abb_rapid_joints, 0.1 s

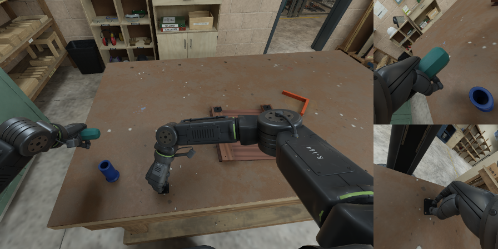R joints 69 15 -100 86 109 -66 -84, 359 47 13, 0 0 -100, -84 54 0, 0, tips 12 31 103, 13 48 104, 6 37 56, -9 35 50, -18 34 45. L joints 18 57 -19 120 48 -72 32, 490 278 125, 0 -9 -100, -99 12 -1, 0, tips 13 -37 98, 18 -21 93, 5 -35 65, -8 -31 63, -19 -31 61. Torso joints 690. Base. Camera 131 -7 597, 65 -8 -76, -12 -99 0
T_ROB_R: MoveAbsJ [69.2,14.6,-99.6,86.3,108.7,-66.4,-84.4], vmax, fine, tool0;
T_ROB_R: g_MoveTo 0.0;
T_ROB_R: Set_thumb [12.5,30.8,103.2];
T_ROB_R: Set_index [13.5,48.3,104.2];
T_ROB_R: Set_middle [5.7,36.7,56.1];
T_ROB_R: Set_ring [-8.7,34.6,49.6];
T_ROB_R: Set_little [-18.1,34.2,44.9];
T_ROB_L: MoveAbsJ [17.7,57.0,-18.8,119.8,47.9,-71.6,31.5], vmax, fine, tool0;
T_ROB_L: g_MoveTo 0.0;
T_ROB_L: Set_thumb [12.9,-37.4,97.7];
T_ROB_L: Set_index [18.2,-21.2,93.4];
T_ROB_L: Set_middle [5.0,-34.9,64.6];
T_ROB_L: Set_ring [-8.2,-31.4,62.7];
T_ROB_L: Set_little [-19.3,-30.8,61.1];
Set_torso [689.6];
Set_base [0.0,0.0,0.0];

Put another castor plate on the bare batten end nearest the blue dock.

T_ROB_R: MoveAbsJ [69.3,14.7,-99.5,86.4,108.6,-66.4,-84.4], vmax, fine, tool0;
T_ROB_R: g_MoveTo 0.2;
T_ROB_R: Set_thumb [12.9,33.2,102.5];
T_ROB_R: Set_index [13.7,46.4,103.8];
T_ROB_R: Set_middle [5.7,36.6,55.9];
T_ROB_R: Set_ring [-8.8,34.7,49.4];
T_ROB_R: Set_little [-17.9,34.2,44.8];
T_ROB_L: MoveAbsJ [18.0,56.9,-18.9,119.9,47.8,-72.0,31.6], vmax, fine, tool0;
T_ROB_L: Set_thumb [22.5,-51.5,92.6];
T_ROB_L: Set_index [21.6,-3.3,75.0];
T_ROB_L: Set_middle [5.0,-36.0,61.4];
T_ROB_L: Set_ring [-8.7,-33.9,55.0];
T_ROB_L: Set_little [-18.0,-33.2,50.2];
Set_base [0.0,0.2,0.0];
